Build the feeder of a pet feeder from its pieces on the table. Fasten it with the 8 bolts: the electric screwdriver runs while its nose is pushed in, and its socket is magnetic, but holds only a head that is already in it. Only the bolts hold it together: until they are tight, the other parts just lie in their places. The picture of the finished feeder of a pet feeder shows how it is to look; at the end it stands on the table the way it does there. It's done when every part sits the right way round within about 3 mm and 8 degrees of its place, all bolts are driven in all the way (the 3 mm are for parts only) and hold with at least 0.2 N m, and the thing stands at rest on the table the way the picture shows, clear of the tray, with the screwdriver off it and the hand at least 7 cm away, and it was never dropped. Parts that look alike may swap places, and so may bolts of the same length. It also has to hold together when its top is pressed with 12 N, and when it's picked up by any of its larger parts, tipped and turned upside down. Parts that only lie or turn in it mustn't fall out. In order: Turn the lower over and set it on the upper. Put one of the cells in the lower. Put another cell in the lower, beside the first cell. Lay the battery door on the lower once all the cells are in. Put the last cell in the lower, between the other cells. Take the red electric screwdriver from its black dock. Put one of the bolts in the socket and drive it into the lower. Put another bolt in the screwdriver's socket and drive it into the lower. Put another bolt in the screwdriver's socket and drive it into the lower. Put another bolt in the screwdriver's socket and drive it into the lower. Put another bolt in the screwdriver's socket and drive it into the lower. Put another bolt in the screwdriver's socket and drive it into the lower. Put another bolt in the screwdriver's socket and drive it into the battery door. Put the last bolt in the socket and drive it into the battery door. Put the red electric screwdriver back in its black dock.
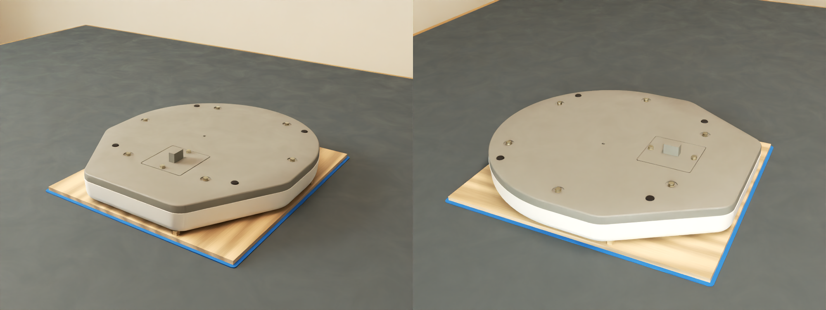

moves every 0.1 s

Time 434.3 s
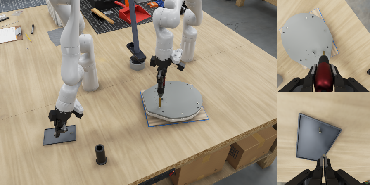C542 R405730439465591478552499414002e432582480 L525690481500600499470499405034e556585550

R519488506503500494500e468490517 L500502500
R527491510505501491500 L500503500
R533493512505501490500 L500504500
R537494513506501489500 L500505500
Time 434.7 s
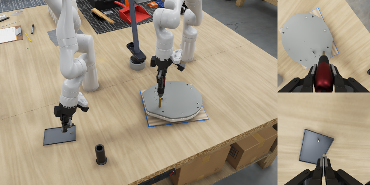C542 R416725442475595483551498414002e422578487 L525691481500600499470500405034e556585549

R541495515507501488500 L500505500
R544494517508502486500
R547493518508502485500
R549494519508501484500
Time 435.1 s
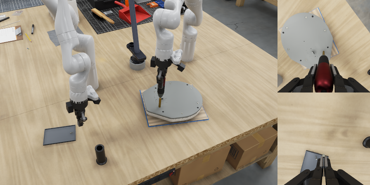C542 R434722449493599493549497413002e415577490 L525691481500600500470500405034e556586549

R551495519509501484500
R551496519509502485500 L500505500
R551495518509502485500e479512485
R551494518509501485500 L499505500
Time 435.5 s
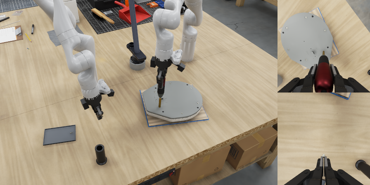C542 R455720457513599504547497412002e408580488 L525691481500600500470500405034e556586549

R551493517509501484500
R551494519509502485500
R550495519509502485500
R549495518509501485500 L500504500
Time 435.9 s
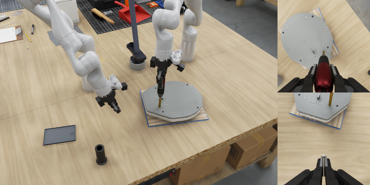C542 R476717464534593515545498410002e402586480 L525691481501600500470500405034e555586549

R547495517509501485500
R541495515508501487500
R534495512507501490500 L501504500
R525497508505501493500
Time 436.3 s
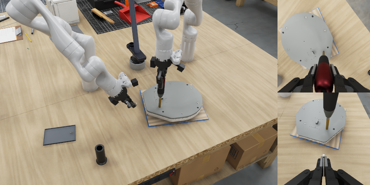C542 R494714470549583524543500410002e399595469 L525691481500600500470500405034e555586549

R516499506503501495500 L500504500
R507500503 L500504500
R502500501501500499500
hold
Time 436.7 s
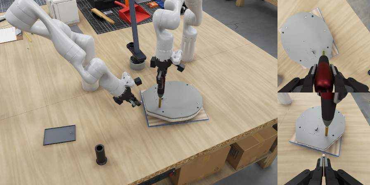C542 R498714471553580526543501410002e398598466 L525692481500600500470500405034e556586549

L500505500
hold
hold
hold
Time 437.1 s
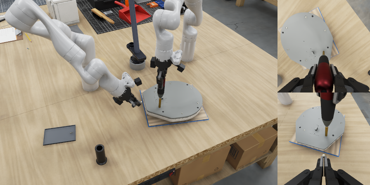C542 R498714471553580526543501410002e398598466 L525692481500600500470500405034e556586549

hold
hold
hold
L500505500
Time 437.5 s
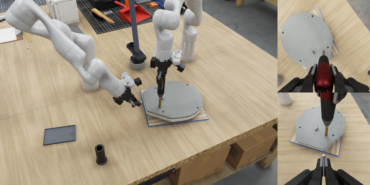C542 R498714471553580526543501410002e398598466 L525692481500600500470500405034e555586549

hold
hold
hold
hold
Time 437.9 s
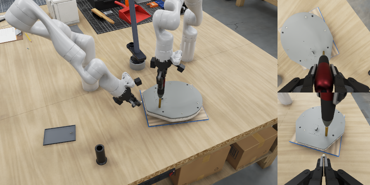C542 R498714471553580526543501410002e398598466 L525692481500600500470500405034e555586549

L500503501
hold
L500504501
hold
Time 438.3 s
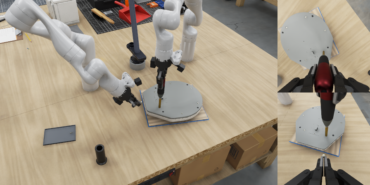C542 R498714471553580526543501410002e398598466 L525692481500600499470499405034e556586549

hold
L500505500
hold
hold
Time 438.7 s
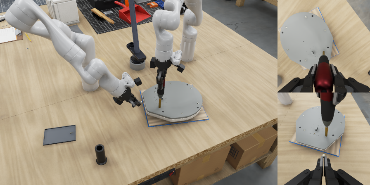C542 R498714471553580526543501410002e398598466 L525692481500600500470500405034e555586549

hold
hold
L500505500
hold
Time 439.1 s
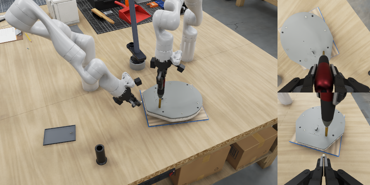C542 R498714471553580526543501410002e398598466 L525692481500600500470500405034e555586549

hold
hold
hold
L500502501
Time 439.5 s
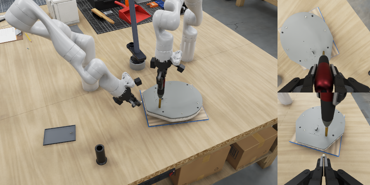C542 R498714471553580526543501410002e398598466 L525692481500600500470500405034e555586549

L500499501
L500495500
L500491500
L500482499
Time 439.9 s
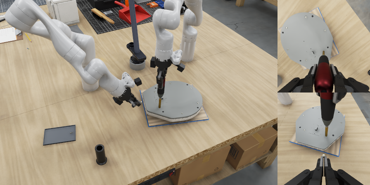C542 R498714471553580526543501410002e398598466 L525691481500600499470499405034e556586550

L500474499
L500479499
L500487501
L500491500
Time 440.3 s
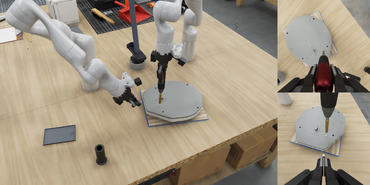C542 R498714471553580526543501410002e398598466 L525683481500600499470499405034e556584551

hold
L500499500
hold
hold
hold
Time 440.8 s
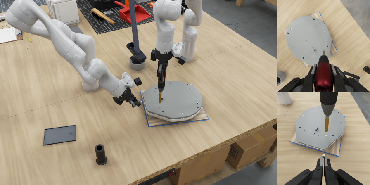C542 R498714471553580526543501410002e398598466 L525682481500600499470499405034e556584551

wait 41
L499498500
L498496500499499502500
L497494499498497504500
L496490498498495506500
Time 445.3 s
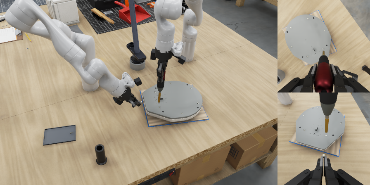C542 R498714471553580526543501410002e398598466 L524681481497600498472497404034e557583553

L493486498497493508500
L490482498496491510500
L488480499496490512500
L488481499497490513500
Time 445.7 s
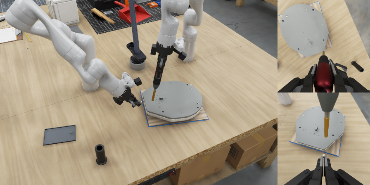C542 R498714471553580526543501410002e398598466 L520675480484598492484490402034e562579558

L489485498497490512500
L489493496498492511500
L489501497499494508500
L493506497499497504500
